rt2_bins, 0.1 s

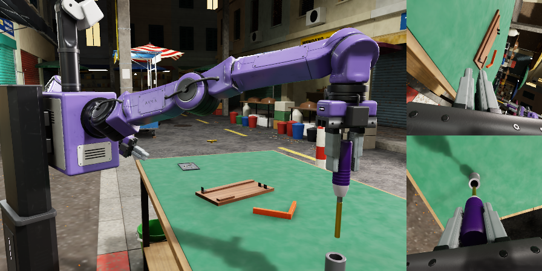R 242 -831 1056, -1 0 -100, 81 -59 -1, 32. L 416 133 891, 43 -78 -45, 22 -40 89, 10. Base. Camera -356 -1067 1203, 68 71 -15, 72 -69 0

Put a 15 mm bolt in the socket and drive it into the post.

0 128 128 128 128 128 128 196 128 128 128 128 128 128 228 128 128 128
